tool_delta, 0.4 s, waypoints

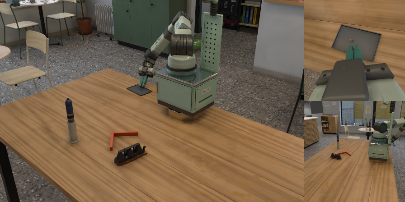R -75 861 1951, -27 68 -68, -93 0 37, 6. Camera 883, -1 45 89, 100 1 0

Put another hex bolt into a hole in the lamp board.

R513501497501500502494
